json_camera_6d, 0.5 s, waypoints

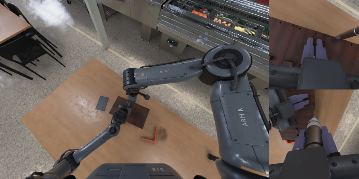R -3 61 645, 3 39 92, 26 -89 36, 34. L -58 127 775, 17 -25 95, 96 26 -10, 8. Base. Head 0 68. Camera 940, 0 -38 -93
{"right": {"position": [-0.003, 0.061, 0.645], "rotation": [-0.964, -0.231, 0.133, 0.264, -0.893, 0.365], "gripper": 0.034}, "left": {"position": [-0.058, 0.127, 0.775], "rotation": [0.219, -0.932, -0.289, 0.961, 0.258, -0.104], "gripper": 0.008}, "base": [0.000, 0.000, 0.000], "head": [0.001, 1.186]}

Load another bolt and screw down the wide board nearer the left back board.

{"right": {"position": [-0.003, 0.049, 0.617], "rotation": [-0.964, -0.230, 0.136, 0.264, -0.895, 0.360], "gripper": 0.000}, "left": {"position": [-0.058, 0.128, 0.777], "rotation": [0.220, -0.933, -0.286, 0.961, 0.258, -0.102], "gripper": 0.009}, "base": [0.000, 0.000, 0.000], "head": [0.001, 1.186]}
